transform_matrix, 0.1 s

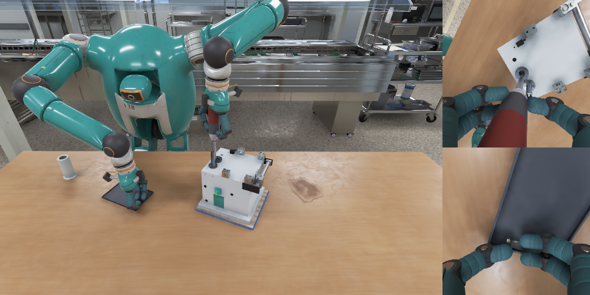R 460 48 6, -4 10 -99, -100 1 4, 8, tips 0 -13 129, 12 12 130, -12 12 130. L 424 302 254, -12 -5 -99, 83 54 -13, 21, tips 0 19 128, 12 -16 130, -12 -21 129. Base. Camera 1057 322 607, -84 0 -54, 0 100 0
right matrix: -0.014 -0.999 -0.041 0.460 -0.995 0.009 0.100 0.048 -0.100 0.042 -0.994 0.006; gripper: 0.008; thumb: 0.000 -0.013 0.129; index: 0.012 0.012 0.130; middle: -0.012 0.012 0.130
left matrix: -0.545 0.829 -0.124 0.424 0.838 0.544 -0.048 0.302 0.028 -0.130 -0.991 0.254; gripper: 0.021; thumb: 0.000 0.019 0.128; index: 0.012 -0.016 0.130; middle: -0.012 -0.021 0.129
base: 0.000 0.000 0.000

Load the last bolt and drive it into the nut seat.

right matrix: -0.014 -0.999 -0.043 0.459 -0.995 0.010 0.100 0.044 -0.099 0.044 -0.994 0.005; gripper: 0.009; thumb: 0.000 -0.014 0.130
left matrix: -0.544 0.829 -0.126 0.424 0.838 0.543 -0.050 0.302 0.027 -0.133 -0.991 0.251; gripper: 0.006; thumb: 0.000 0.008 0.123; index: 0.012 -0.007 0.125; middle: -0.012 -0.010 0.123
